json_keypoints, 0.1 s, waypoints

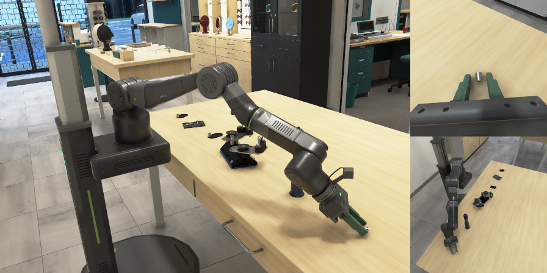R 461 -785 16, 51 -50 -70, -70 -71 0, 30. Base. Camera -254 -1373 619, 39 85 -35, 90 -44 -7
{"arm": {"points": [399.9, -725.4, 100.2, 478.9, -767.5, 16.6, 444.0, -803.2, 16.4]}, "base": [0.0, 0.0, 0.000]}

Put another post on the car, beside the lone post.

{"arm": {"points": [399.7, -725.4, 101.1, 468.1, -778.4, 17.3, 454.1, -792.6, 17.3]}, "base": [0.4, 0.0, 0.001]}
